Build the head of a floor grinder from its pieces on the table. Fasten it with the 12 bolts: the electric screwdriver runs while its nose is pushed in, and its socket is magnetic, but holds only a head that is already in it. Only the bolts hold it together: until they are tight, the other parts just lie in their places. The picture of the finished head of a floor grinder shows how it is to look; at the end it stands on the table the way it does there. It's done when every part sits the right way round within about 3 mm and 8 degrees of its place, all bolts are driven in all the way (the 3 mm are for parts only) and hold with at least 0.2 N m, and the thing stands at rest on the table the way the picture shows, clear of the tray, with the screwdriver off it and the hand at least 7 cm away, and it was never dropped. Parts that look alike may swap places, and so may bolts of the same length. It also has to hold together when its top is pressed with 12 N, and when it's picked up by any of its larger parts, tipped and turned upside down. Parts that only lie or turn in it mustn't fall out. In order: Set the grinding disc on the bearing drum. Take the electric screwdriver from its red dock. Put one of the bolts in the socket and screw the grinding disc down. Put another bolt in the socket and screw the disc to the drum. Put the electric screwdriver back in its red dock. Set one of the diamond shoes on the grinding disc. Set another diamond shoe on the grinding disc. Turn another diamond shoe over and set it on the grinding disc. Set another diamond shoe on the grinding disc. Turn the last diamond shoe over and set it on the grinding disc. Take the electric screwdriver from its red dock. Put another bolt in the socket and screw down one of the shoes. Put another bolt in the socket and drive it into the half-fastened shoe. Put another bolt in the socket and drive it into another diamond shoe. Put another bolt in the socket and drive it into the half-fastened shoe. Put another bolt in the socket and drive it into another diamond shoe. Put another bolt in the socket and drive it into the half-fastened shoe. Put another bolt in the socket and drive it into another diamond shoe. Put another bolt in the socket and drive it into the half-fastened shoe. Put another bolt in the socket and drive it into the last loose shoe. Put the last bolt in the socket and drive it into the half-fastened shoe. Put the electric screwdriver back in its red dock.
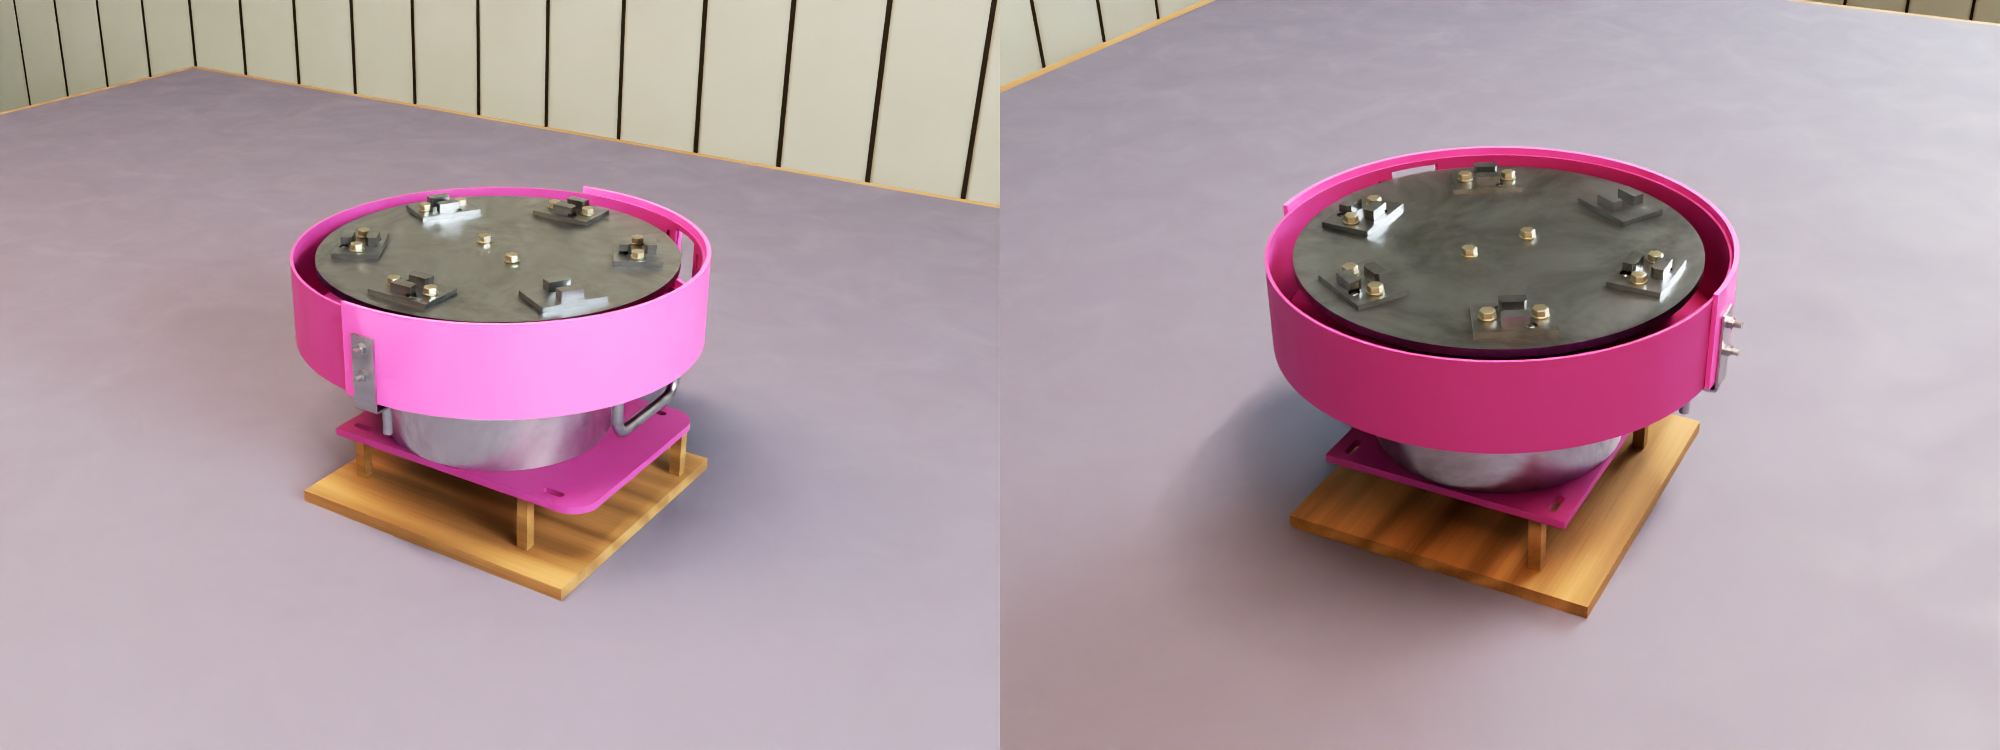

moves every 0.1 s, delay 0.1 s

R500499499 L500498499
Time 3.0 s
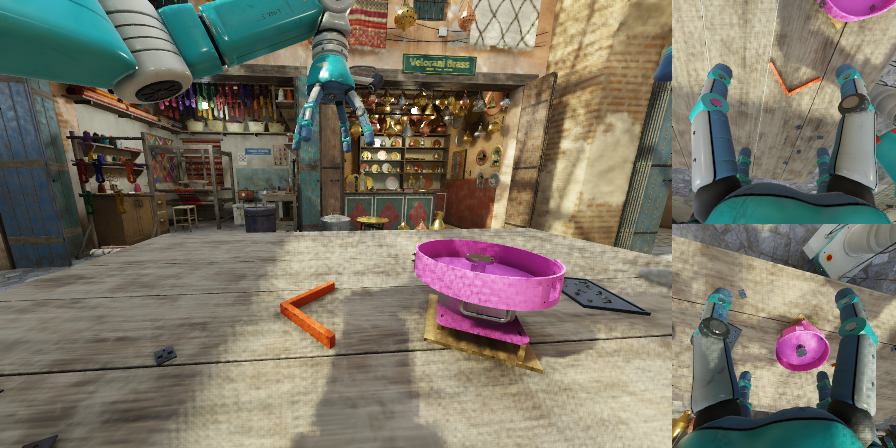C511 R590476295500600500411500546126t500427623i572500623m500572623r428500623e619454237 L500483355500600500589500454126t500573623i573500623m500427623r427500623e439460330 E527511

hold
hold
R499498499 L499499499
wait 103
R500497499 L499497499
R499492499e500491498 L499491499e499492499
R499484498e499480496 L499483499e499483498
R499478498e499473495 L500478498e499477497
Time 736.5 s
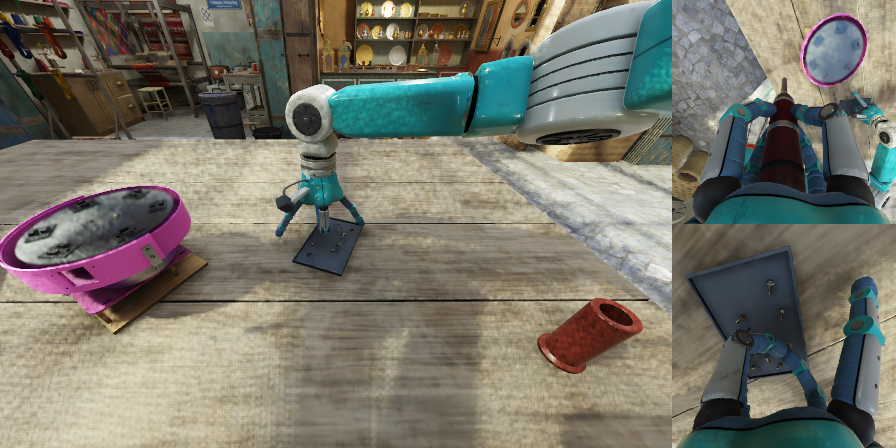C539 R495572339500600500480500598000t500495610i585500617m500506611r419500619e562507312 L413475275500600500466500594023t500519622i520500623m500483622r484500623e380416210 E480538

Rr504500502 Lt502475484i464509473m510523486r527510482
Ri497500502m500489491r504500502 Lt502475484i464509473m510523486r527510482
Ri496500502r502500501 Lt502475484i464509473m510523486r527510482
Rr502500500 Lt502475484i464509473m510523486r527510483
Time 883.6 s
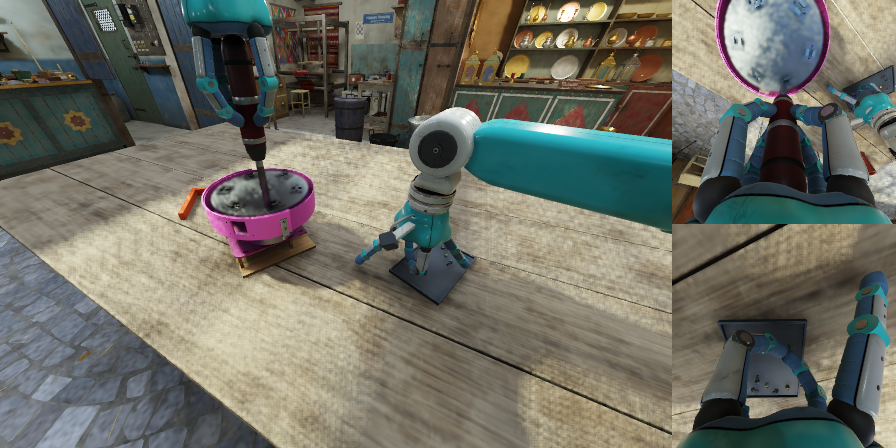C537 R535574319500600500506500600000t500495610i589500614m500506611r409500613e589516271 L475514327501600497556502583023t500518622i520500622m500482622r484500623e413437299 E507537

Rt500506495i496500503m500491493r503500502 Lt502478487i464497474m509533477r528496482
Rt500507495i495500503m500490492r504500503 L499503499t502478487i464497474m509533477r528496482
Rt500507494i497500502m500489491r505500503 Lt502478487i463497473m509535475r528496482
Ri498500501r505500503 Lt502478487i464497474m509534476r528496481
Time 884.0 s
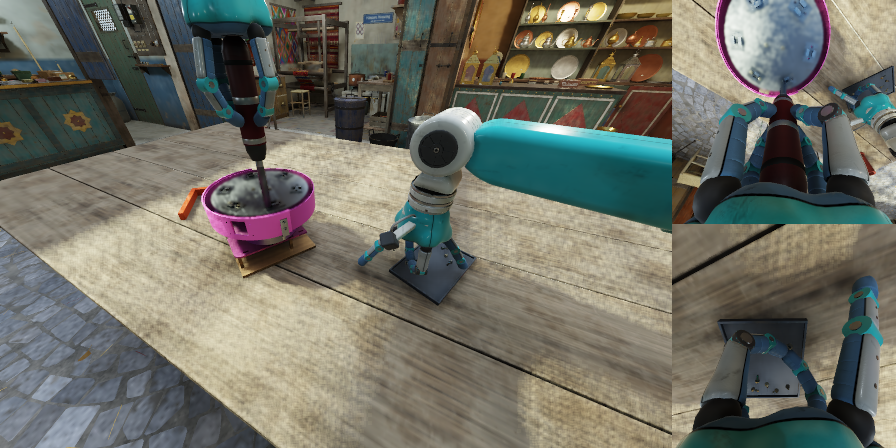C537 R535574319500600500506500600000t500495611i584500618m500506611r413500616e589516271 L475514327501600497556502583023t500518622i520500622m500482622r483500623e413437299 E507537

Ri497500502r503500502 L499503499500500500500t502478487i464497474m509533476r528496481
Rr504500502 Lt502478487i464497474m509533477r528496482
Ri497500502r504500502 Lt502478487i464497474m509533477r528496482
Rr503500501 Lt502478487i464497474m509533476r528496482
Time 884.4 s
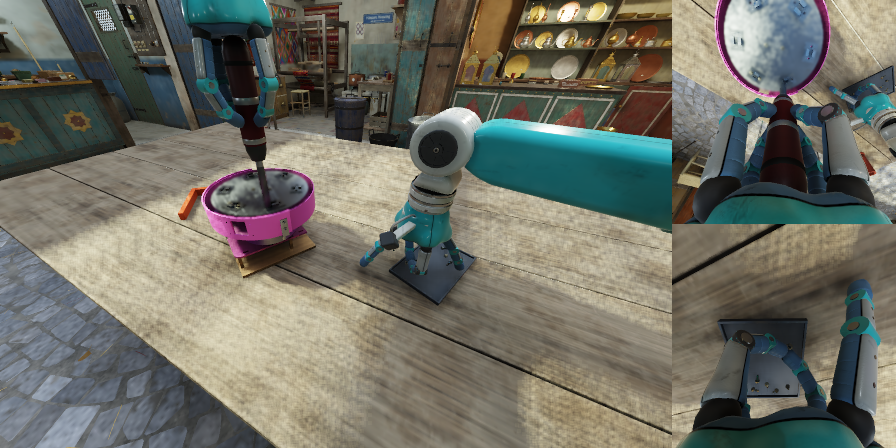C537 R535574319500600500506500600000t500495611i582500619m500506611r418500619e589516271 L475514327501600497556502583023t500518622i520500622m500482622r483500623e413437299 E507537

Rr503500501 Lt502478487i464497474m509534476r528496482
Ri500500499r503500502 Lt502478486i464497474m509534476r528496481
Ri501500499r504500502 Lt502478486i464497474m509533476r528496481
Ri500500499 Lt502478486i464497474m509533476r528496481
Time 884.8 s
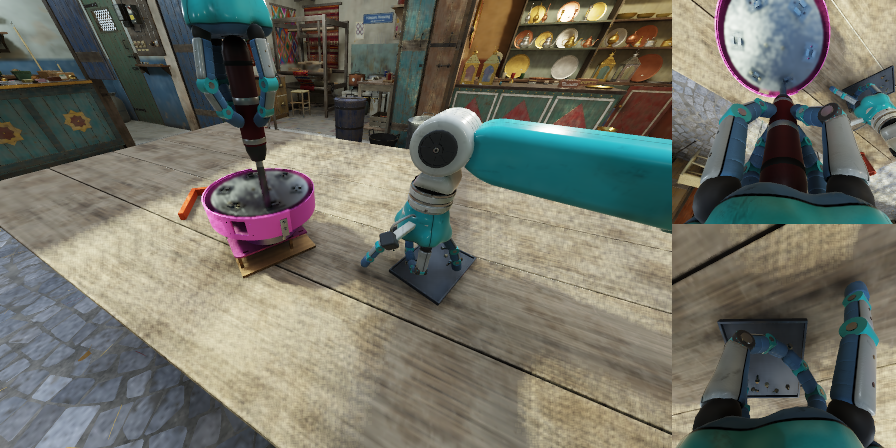C537 R535574319500600500506500600000t500496611i580500620m500506611r422500621e589516271 L475514327501600497556502583023t500518622i520500622m500482622r483500623e413437299 E507537

Ri497500501r501500500 Lt502478487i464497474m509533476r528496481
Ri496500502r501500500 Lt502478487i464497474m509533476r528496481
Ri496500502 Lt502478487i464497474m509533476r528496481
Lt502478487i464497474m509533476r528496481
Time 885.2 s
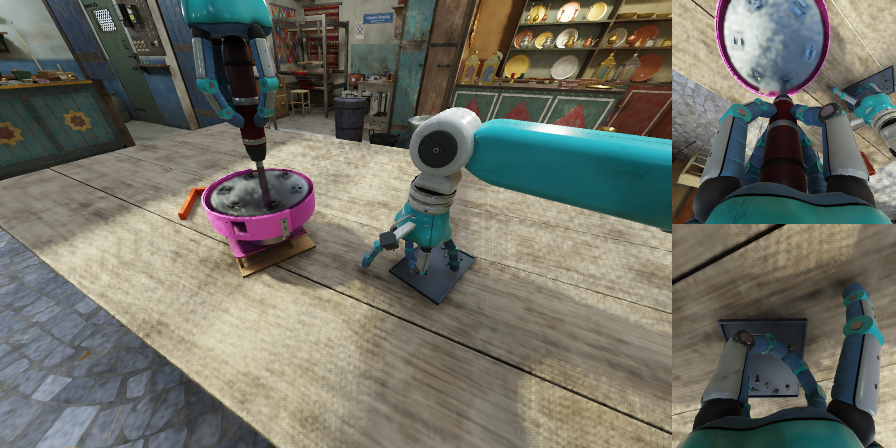C537 R535574319500600500506500600000t500496611i577500621m500506611r425500622e589516271 L475514327501600497556502583023t500518622i520500622m500482622r483500622e413437299 E507537

Ri498500501 Lt502478487i464497474m509533476r528496481
Lt502478487i464497474m509533476r528496481
Lt502478487i464497474m509533476r528496481
Rt500507494 Lt502478487i464497474m509533476r528496481
Lt502478487i464497474m509533476r528496481
Lt502478487i464497474m509533476r528496481
Lt502478487i464497474m509533476r528496481
R500494500500500501500 L499501499t502478487i464497474m509533476r528496481
R500488500 L499498499t502478487i464497474m509533476r528496481
R500483498500501504500 L500493499t502478487i464497474m509533476r528496481
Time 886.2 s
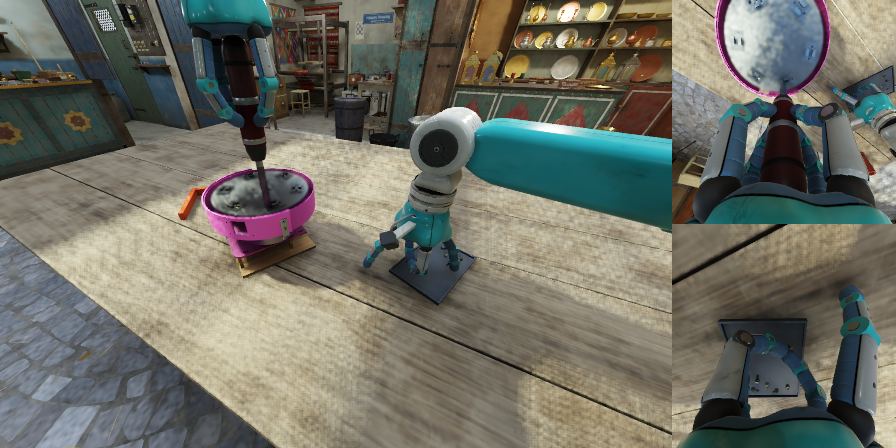C537 R535573319499600500506500600000t500496611i575500622m500506611r425500622e590516271 L475514327501600497556502583023t500518622i520500622m500482622r483500622e413437299 E507537

R499481496500501508500 L500486499t502478487i464497474m509534476r528496481
R499482493500502512500e518500493 L501476498500501499500t502478487i464497474m509535475r528496482
R498484491500502515500 L502468496500503498500t502478487i464497474m509534475r528496482
R498485491499502516500 L505468492501510495500t502478486i464497474m509534475r528496481
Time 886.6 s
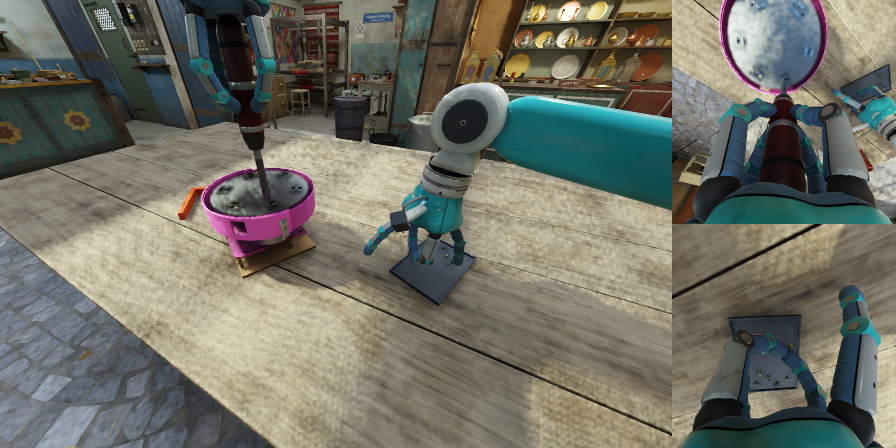C537 R535566317488599500508501600000t500496611i575500622m500506611r425500622e595516269 L475509326501600497556502583023t500519622i520500622m500482622r483500623e412434298 E507537

R498487491499503517500 L508473489502518491500t502478487i464497474m509534475r528496481
R499488491499503517500 L511483483504528485500t502478487i464497474m509534475r528496481
R499488491499502517500 L514491477507537481500t502478487i464497474m509534475r528496481
R498488492499502517500 L514495475511541479500t502478487i464497474m509534475r528496482
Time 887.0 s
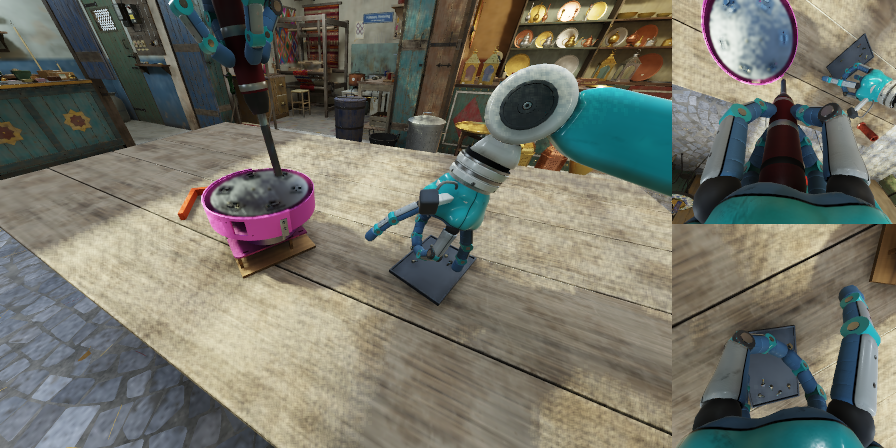C537 R533560314463593500511504599000t500496611i575500622m500506611r425500622e602520262 L479498322515599498576490564023t500519622i520500622m500482622r483500623e405433295 E507537

R498488492499503517500m500489492 L515496474514542478500t502478486i464497474m509535474r528496481e472517493
R499488491499503517500 L515498475517539478500t502478486i464497474m509535474r528496481
R498488490499502517500 L515502478518535480500t502478487i464497474m509534475r528496481
R498488491498502517500 L513514482516527485500t502478487i464497474m509534475r528496481
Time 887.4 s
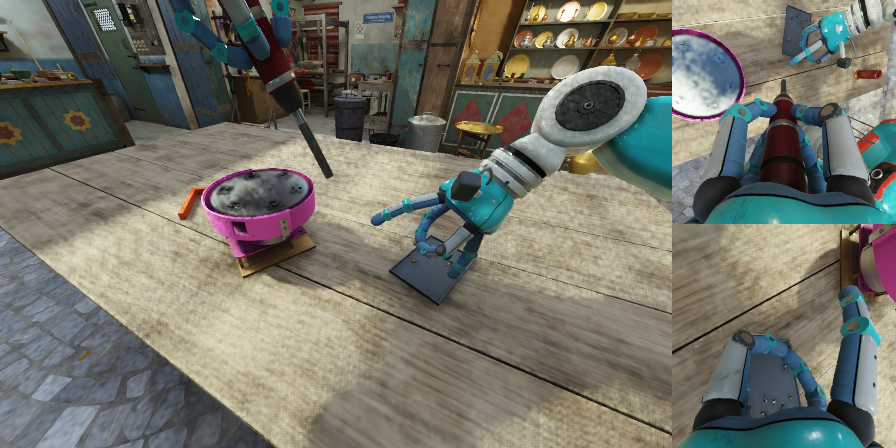C537 R532556310441581501513509599000t500496611i575500622m500506611r425500622e607524253 L487498311545589499589455505023t500519622i520500622m500482622r484500623e394440292 E507537

R499488492498502517500 L511526487511518489500t502478487i464497474m509534475r528496481
R500489493498501516500 L513533493506509494500t502478486i464497474m509534475r528496481e505520509
R500491493499501514500 L517536498502503498500t502478486i464497474m509534475r528496481
R500493494499501511500 L522528498t502478487i464497474m509534475r528496481
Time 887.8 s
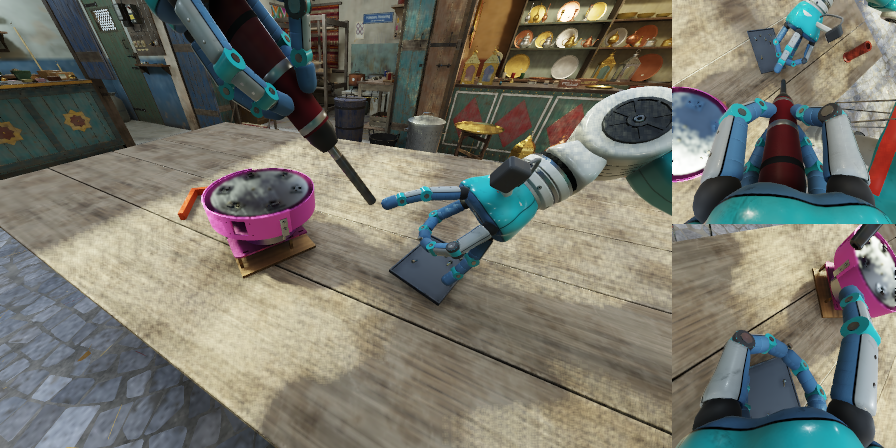C537 R531550307422563500513515598000t500496611i575500622m500506611r425500622e609529245 L493508306559581499577443471023t500518622i520500622m500482622r484500623e392450294 E507537

R499495496499501507500 L524517497t502478487i464497474m509534475r528496481
R499496497 L523507498t502478487i464497474m509534476r528496482
R500498498500500501500 L520501499t502478486i464497474m509534475r528496481
L514497500t502478487i464497474m509534475r528496481e515497506
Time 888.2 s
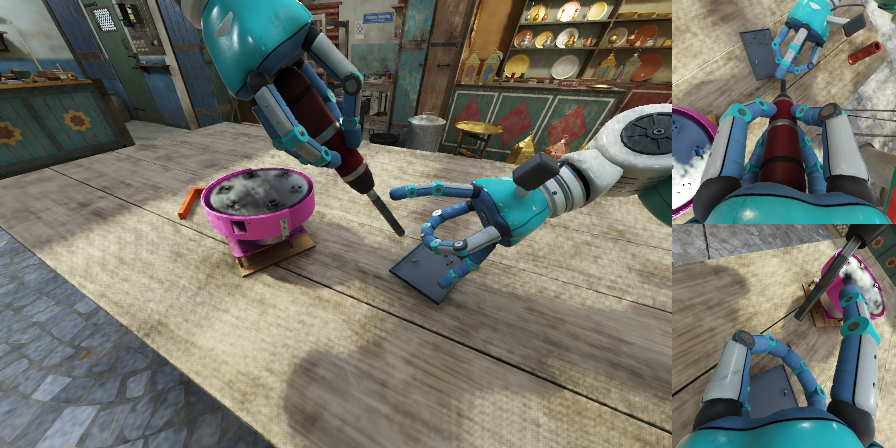C537 R531548305416554501512517598000t500496611i575500622m500506611r425500622e608531242 L503518305559580498576443470023t500518622i520500622m500482622r484500623e402455301 E507537

Re499500500 L508496500t502478487i464497474m509534475r528496481
R499498499 L504496500t502478487i464497474m509534476r528496482
Lt502478487i464497474m509534476r528496482
Lt502478487i464497474m509534476r528496482
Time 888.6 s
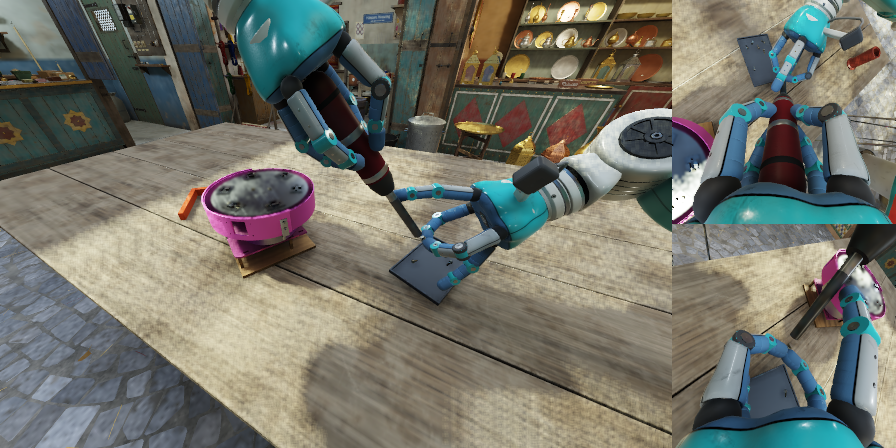C537 R531549305416554501512518598000t500496611i575500622m500506611r425500622e608532241 L507518305559581498577443470023t500518622i520500622m500482622r484500623e406455302 E507537

Lt502478487i464497474m509534475r528496481
R500498499 Lt502478487i464497474m509534475r528496481
Lt502478487i464497474m509534475r528496481
Lt502478487i464497474m509534476r528496482
Lt502478487i464497474m509534476r528496482
Lt502478487i464497474m509534475r528496481
Lt502478487i464497474m509534475r528496481
Lt502478487i464497474m509534475r528496481
Lt502478487i464497474m509534476r528496482
Lt502478487i464497474m509534476r528496482
Lt502478487i464497474m509534475r528496481
Lt502478487i464497474m509534475r528496481
L500499498t502478487i464497474m509534475r528496481
L501500498t502478487i464497474m509534476r528496482
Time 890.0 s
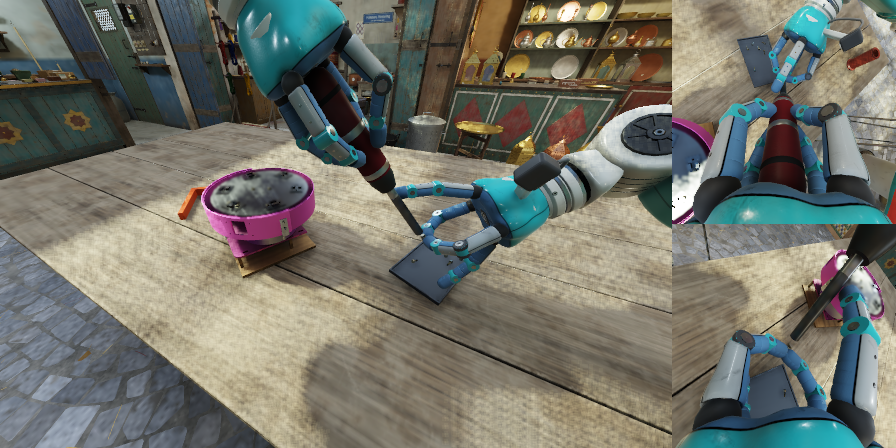C537 R531548305416554501512517598000t500496611i575500622m500506611r425500622e608532241 L508518306559580498577443470023t500518622i520500622m500482622r484500623e406455302 E507537

L502501498t502478487i464497474m509534476r528496482
L503501499t502478487i464497474m509534475r528496481
L502500499t502478487i464497474m509534475r528496481
Rm500490492 L501499499t502478487i464497474m509534475r528496481
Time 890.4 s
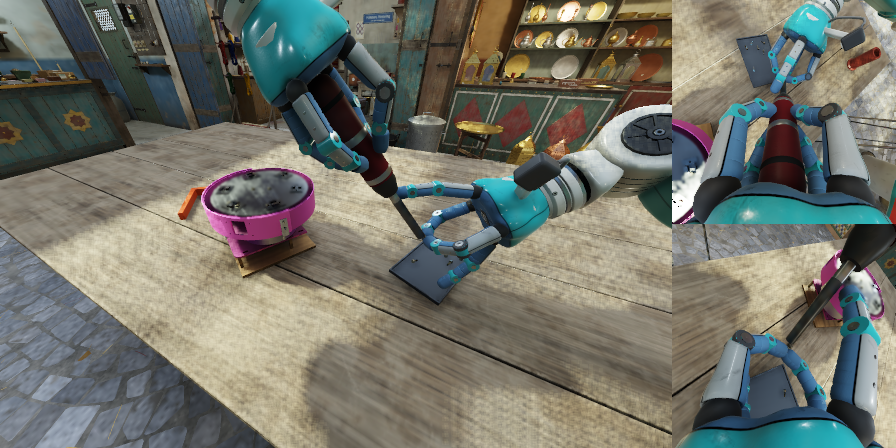C537 R531548305416554501512517598000t500496611i575500622m500506611r425500622e608532241 L508519305559580498577443470023t500518622i520500622m500482622r484500623e407456303 E507537

L501498500t502478486i464497474m509534475r528496481
Lt502478487i464497475m509534476r528496482
L501499501t502478487i464497475m509534476r528496482
Lt502478486i464497474m509534475r528496481
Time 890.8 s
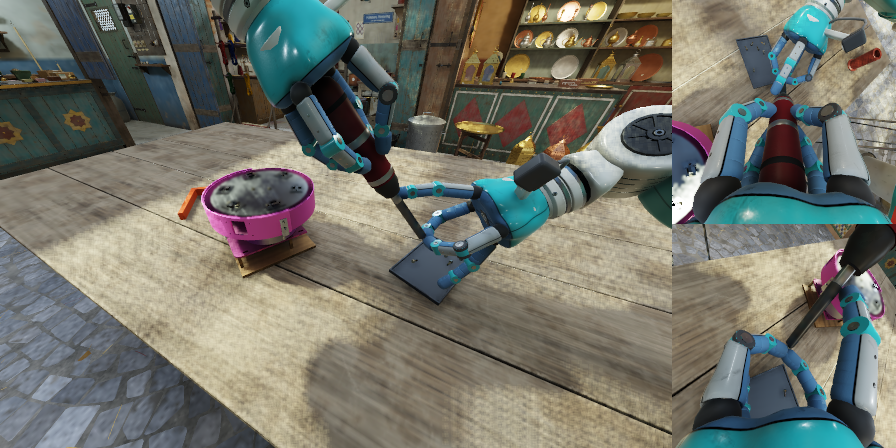C537 R531549305416554501512517598000t500496611i575500622m500506611r425500622e608532241 L509519305559580498577443470023t500518622i520500622m500482622r484500623e408456303 E507537

L500499500t502478487i464497474m509534475r528496481
Lt502478487i464497474m509534475r528496481
Lt502478487i464497474m509534475r528496481
Lt502478487i464497474m509534475r528496481
Lt502478487i464497474m509534476r528496482
Lt502478486i464497474m509534475r528496481
Lt502478487i464497474m509534475r528496482
Lt502478487i464497474m509534475r528496482
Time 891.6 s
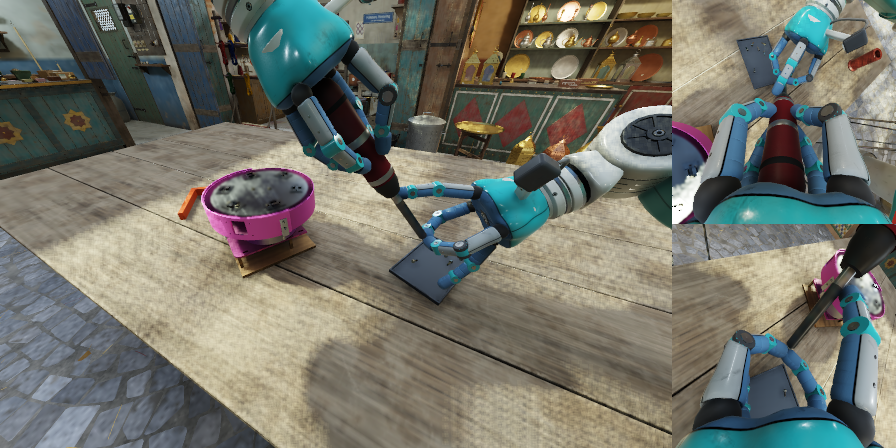C537 R531549305416554501512517598000t500496611i575500622m500506611r425500622e608532241 L509519306559580498576443470023t500518622i520500622m500482622r484500622e408456303 E507537

Lt502478486i464497474m509534475r528496481
Lt502478486i464497474m509534475r528496481
Lt502478486i464497474m509534475r528496481
Lt502478487i464497475m509534476r528496482
Lt502478487i464497474m509534475r528496481
Lt502478487i464497474m509534475r528496481
L500498499497496500500t502478487i464497474m509534475r528496482
L500497499493490500500t502478487i464497475m509534476r528496482
L500497499487483500500t502478487i464497475m509534476r528496482e501496500
L501497500482477500500t502478487i464497474m509534475r528496481
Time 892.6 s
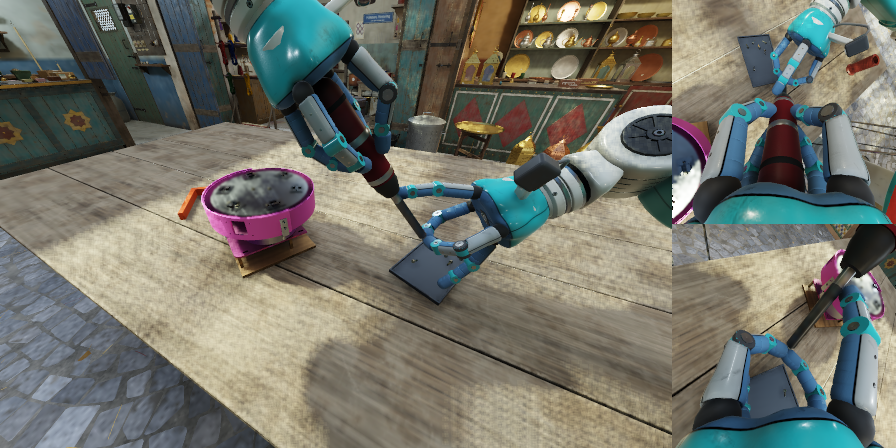C537 R531548305416554501512517598000t500496611i575500622m500506611r425500622e608532241 L509519306560580498578441479023t500518622i520500622m500482622r484500622e407457303 E507537

L501498500479473500500t502478487i464497474m509534475r528496482
L501499499478471500500t502478487i464497474m509534476r528496482
L500498500479472500500t502478487i464497474m509534476r528496482
L500498499479473500500t502478487i464497474m509534476r528496482
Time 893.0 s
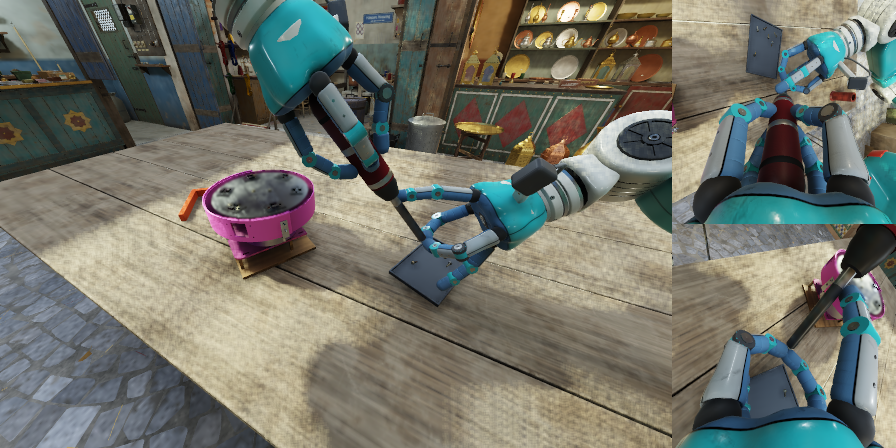C537 R531549305416554501512517598000t500496611i575500622m500506611r425500622e608532241 L509520306560580497575444534023t500518622i520500622m500482622r484500622e407457303 E507537

L500498499480474500500t502478487i464497474m509534475r528496482e501496499
L500497500482476500500t502478487i464497474m509534475r528496482
L500497500492489500500t502478487i464497474m509534476r528496482
L500497499503503500500t502478487i464497474m509534476r528496482
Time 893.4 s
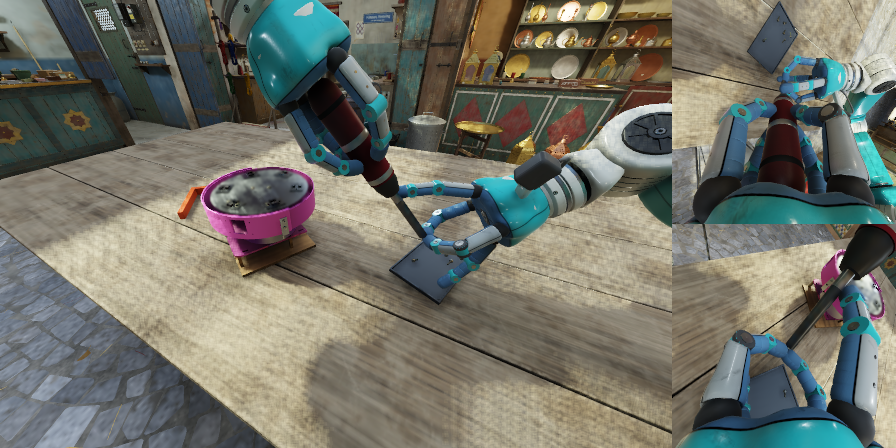C537 R531548305416554501512517598000t500496611i575500622m500506611r425500622e608532242 L509519306561579497557458571023t500518622i520500623m500482622r484500622e407455303 E507537

L499498498501501500500t502478487i464497474m509534475r528496482
L500498499495493500500t502478487i464497474m509534475r528496482
L500497499496495500500t502478487i464497474m509534475r528496482
L499497499502502500500t502478487i464497474m509534475r528496482
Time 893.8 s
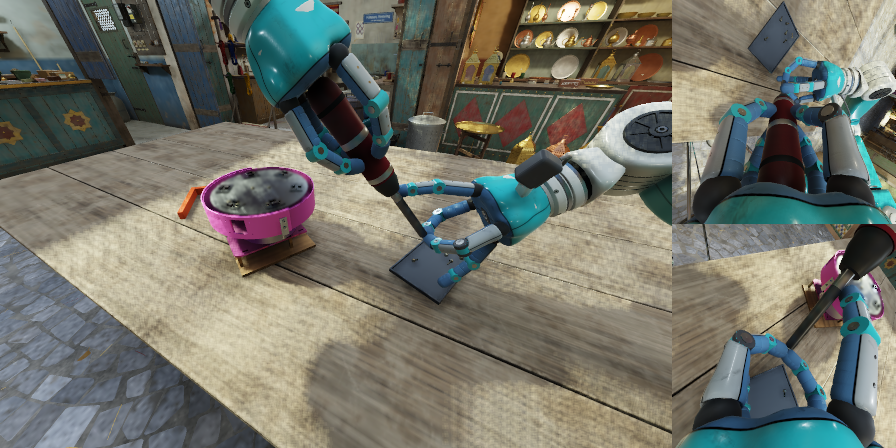C537 R531548305416554501512517598000t500496611i575500622m500506611r425500622e608531242 L509519306561579497555460574023t500518622i520500623m500482622r484500622e407455303 E507537

L499497499503503500500t502478487i464497474m509534475r528496482
Lt502478487i464497474m509534475r528496482
Lt502478487i464497474m509534475r528496482
Lt502478487i464497474m509534475r528496482
Lt502478487i464497474m509534475r528496482
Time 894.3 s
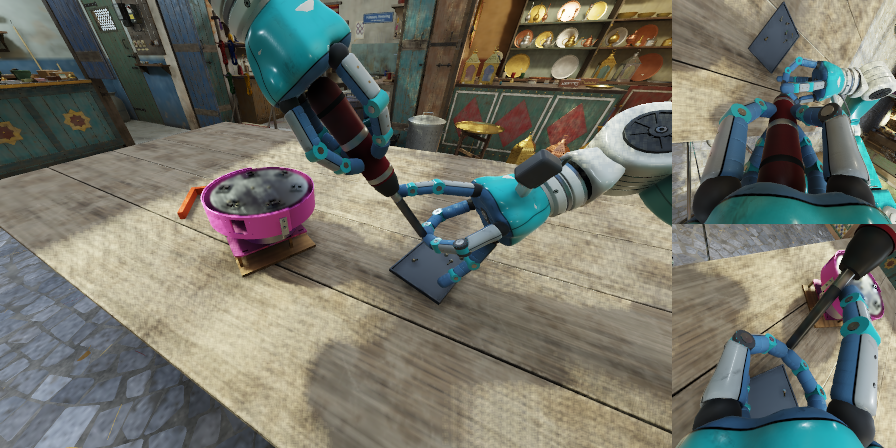C537 R531548305416554501512517598000t500496611i575500622m500506611r425500622e608532242 L509519306561579497556459572023t500519622i520500623m500482622r484500622e407455303 E507537

Lt502478487i464497474m509534475r528496482
Lt502478487i464497474m509534475r528496482
Rt500508493 Lt502478487i464497474m509534475r528496482
Lt502478487i464497474m509534475r528496482
Lt502478487i464497474m509534475r528496482
Lt502478487i464497474m509534475r528496482
Lt502478487i464497474m509534475r528496482
Lt502478487i464497474m509534475r528496482
Lt502478487i464497474m509534475r528496482
Lt502478487i464497474m509534475r528496482
Lt502478487i464497474m509534475r528496482
Lt502478487i464497474m509534475r528496482
Rm500490493 Lt502478487i464497474m509534475r528496482
Lt502478487i464497474m509534475r528496482
Lt502478487i464497474m509534475r528496482
Lt502478487i464497474m509534475r528496482
Lt502478487i464497474m509534475r528496482
Lt502478487i464497474m509534475r528496482
Lt502478487i464497474m509534475r528496482
Lt502478487i464497474m509534475r528496482
Lt502478487i464497474m509534475r528497482
Lt502478487i464497474m509534475r528497482
Lt502478487i464497474m509534475r528497482
Lt502478487i464497474m509534475r528497482
Lt502478487i464497474m509534475r528497482
Lt502478487i464497474m509534475r528497482
Lt502478487i464497474m509534475r528497482
Lt502478487i464497474m509534475r528497482
Lt502478487i464497474m509534475r528497482
R499498499 Lt502478487i464497474m509534475r528497482
Lt502478487i464497474m509534475r528497482
Lt502478487i464497474m509534475r528497482
R499498499t500504497m500495497 Lt502478487i464497474m509534475r528497482
Rt500499500m500499500 Lt502478487i464497474m509534475r528497482
Rt500498500m500502500 Lt502478487i464497474m509534475r528497482
Rt500497500m500503500 Lt502478487i464497474m509534475r528497482
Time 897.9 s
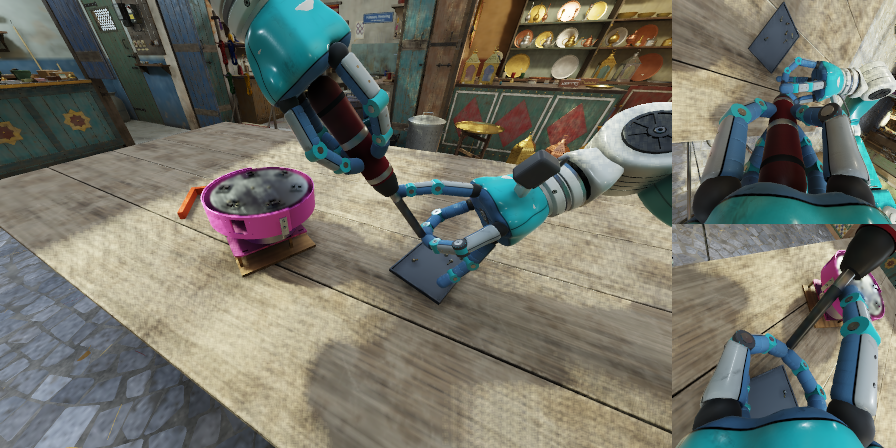C537 R530548305416554501512517598000t500495611i575500622m500506611r425500622e608532242 L509518306561579497556459572023t500519622i520500623m500482622r484500622e407455303 E507537

Rt500497500m500504500 Lt502478487i464497474m509534475r528497482
Lt502478487i464497474m509534475r528497482
Lt502478487i464497474m509534475r528497482
Lt502478487i464497474m509534475r528497482
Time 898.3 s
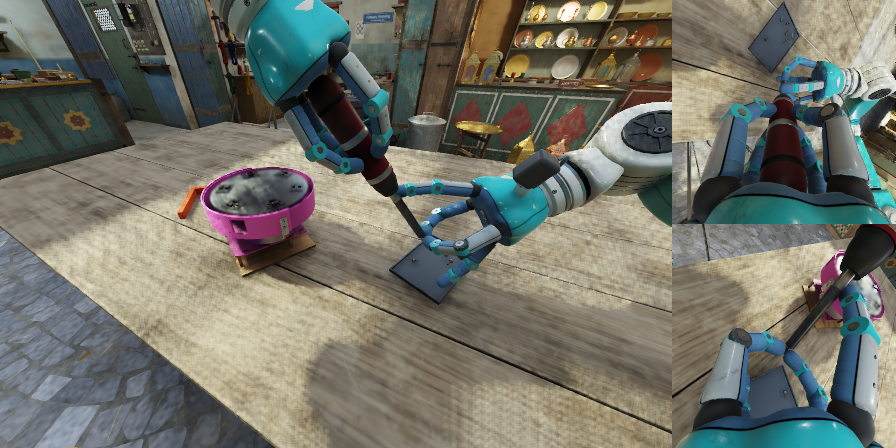C537 R530548305416554501512517598005t500492611i575500622m500509611r425500622e608532242 L509518306561579497556459572023t500519622i520500622m500482622r484500622e407455303 E507537

Rt500499500 Lt502478487i464497474m509534475r528497482
L500498499t502478487i464497474m509534475r528497482
Lt502478487i464497474m509534475r528497482
R502497500 Lt502478487i464497474m509534475r528497482
R506496500 L498498499t502478487i464497474m509534475r528497482
R511496499t500499500i503500499r497500499 L495497499t502478487i464497474m509534475r528497482
R516497499501499499500i511500494r489500494 L489496499t502478487i464497474m509534475r528497482
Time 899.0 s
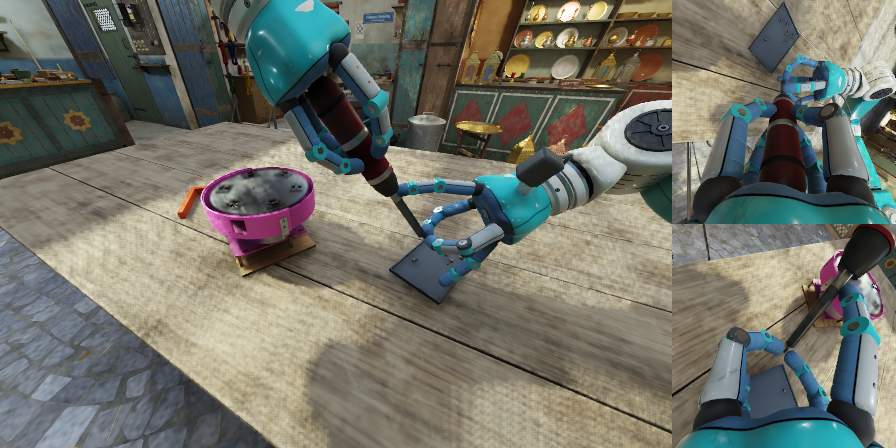C537 R531547306416554501512517598006t500491611i575500622m500510611r425500622e609531242 L509519306561579497556459572023t500519622i520500622m500482622r484500622e407455303 E507537

R521498501504497497500t500499500i514500492r488500494 L482493498t502478487i464497474m509534475r528497482
R523500504510493494500i514500491m500501500r489500493 L479489499t502478487i464497474m509534475r528497482
R521504508518487489500i510500492r489500492 L480483499500501501500t502478487i464497474m509534475r528497482
R519508512524479483500i508500494r491500493 L482479502500501503500t502478487i464497474m509534475r528497482
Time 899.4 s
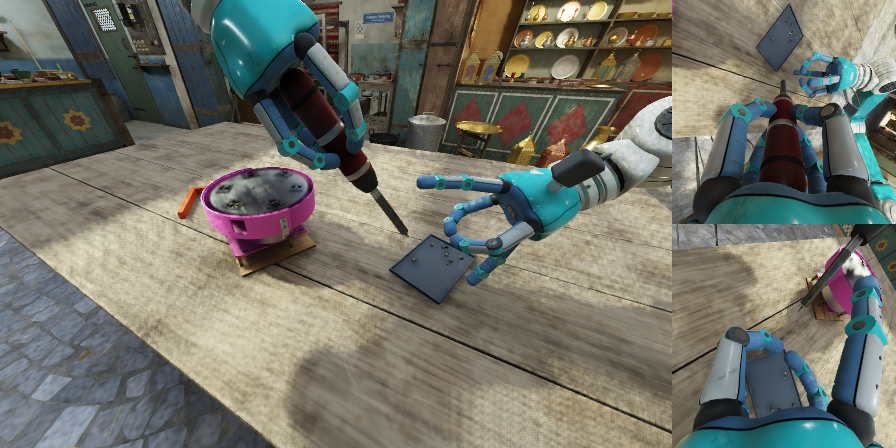C537 R540548306418558500507510599007t500490611i588500615m500510611r414500616e613529241 L502517306561579497556459572023t500519622i520500622m500482622r484500622e400454300 E507537

R516511514528473479500 L486478507500500506500t502478487i464497474m509534475r528497482
R514513516528469478500r496500497 L487482514500500511500t502478487i464497474m509534475r528497482
R514514516526465477500i501500499r498500498 L486486519500500516500t502478487i464497474m509534475r527497482
R514514517523463477500 L484490521500500519500t502478487i464497474m509534475r527497482
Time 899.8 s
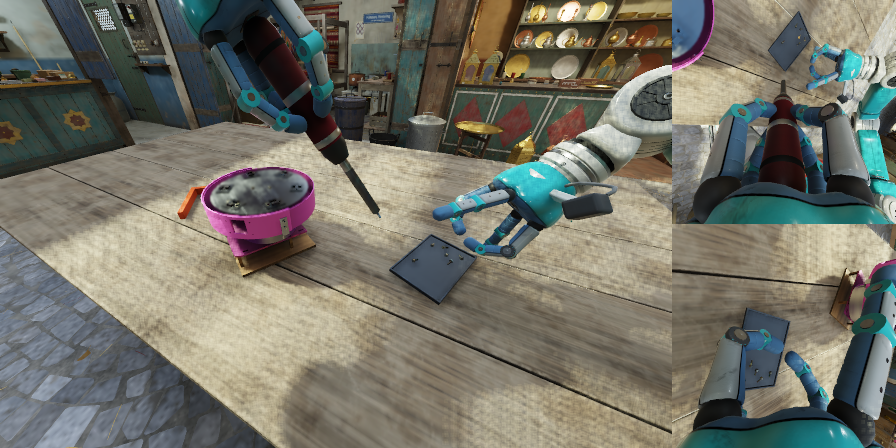C537 R548554313439579500466474591008t500490611i596500609m500511611r405500609e615521250 L495509310553585497560465571023t500519622i520500622m500482622r484500622e397448297 E507537

R513513518520461477500 L483493521501500520500t502478487i464497474m509534475r527497482e521482504
R512513518516460478500r498500498 L483494521501500520500t502478487i464497474m509534475r527497482
R512513517513458478500 L482494523500500521500t502478487i464497474m509534475r527497482
R511514514509461479500t500499500 L483496521500500519500t502478487i464497474m509534475r527497482
